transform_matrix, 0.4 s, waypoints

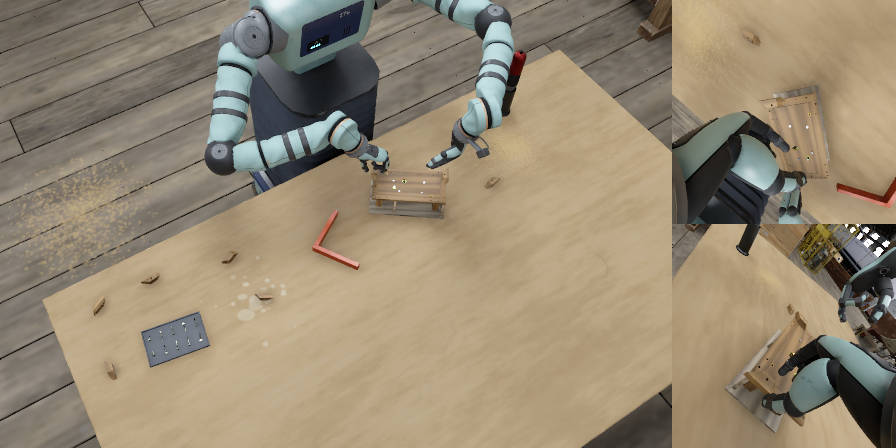R 445 -68 100, -4 0 -100, 59 81 -2, 17, tips 13 20 105, 13 62 106, 5 37 62. L 560 28 184, -16 -83 -53, 22 -55 80, 18, tips 12 -18 105, 13 -61 105, 6 -37 62. Base. Camera 1254 -688 1492, -44 27 -86, 53 85 0
right matrix: -0.808 0.588 -0.036 0.445 0.588 0.809 0.004 -0.068 0.031 -0.018 -0.999 0.100; gripper: 0.017; thumb: 0.013 0.020 0.105; index: 0.013 0.062 0.106; middle: 0.005 0.037 0.062
left matrix: 0.964 0.216 -0.156 0.560 -0.011 -0.553 -0.833 0.028 -0.266 0.804 -0.531 0.184; gripper: 0.018; thumb: 0.012 -0.018 0.105; index: 0.013 -0.061 0.105; middle: 0.006 -0.037 0.062
base: 0.000 0.000 0.000

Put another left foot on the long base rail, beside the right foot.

right matrix: -0.808 0.588 -0.037 0.444 0.588 0.809 0.004 -0.068 0.033 -0.018 -0.999 0.104; gripper: 0.015; index: 0.013 0.058 0.106
left matrix: 0.964 0.217 -0.156 0.560 -0.010 -0.553 -0.833 0.028 -0.267 0.804 -0.531 0.184; thumb: 0.013 -0.018 0.105
